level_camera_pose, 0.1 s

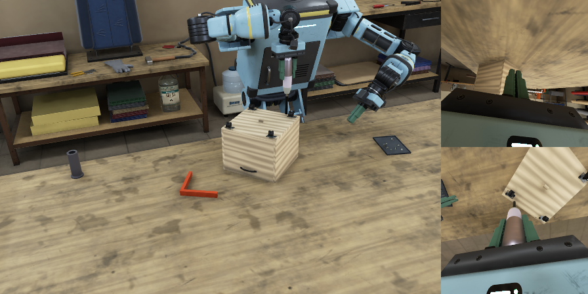R 220 534 1530, 0 100 -1, -95 -1 -31, 32. L 475 729 1546, -66 69 -29, 33 -7 -94, 2. Base. Camera 1622, -2 47 88, 100 5 0
R555633633500600499405499469032 L619682636434569471533493406002 B500500500

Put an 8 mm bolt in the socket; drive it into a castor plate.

R555634633500600500405500469000 L608676633421550466537494407000
